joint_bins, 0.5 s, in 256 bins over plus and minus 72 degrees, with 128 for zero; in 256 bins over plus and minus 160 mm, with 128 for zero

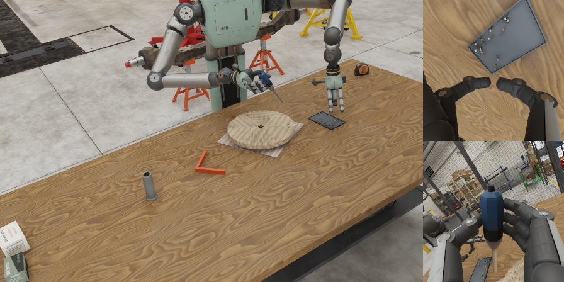R joints 27 41 -70 123 39 -20 146, 567 -13 1040, 86 50 14, 50 -74 -45, 25, tips 0 -23 145, 23 21 147, 0 20 146, -23 19 146. L joints 96 46 -112 91 -68 -2 111, 590 312 855, 13 2 -99, -91 40 -11, 7, tips 0 13 129, 23 -102 129, 0 -11 131, -23 -103 129. Torso joints 717. Base. Camera 2112 -593 1801, -83 17 -53, 27 96 -11

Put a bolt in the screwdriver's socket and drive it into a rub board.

128 127 128 128 128 127 127 20 128 128 128 128 128 128 128 128 128 128 128 128 128 129 128 129 128 128 128 13 128 128 128 128 128 128 128 128 128 128 128 128 128 128 127 128
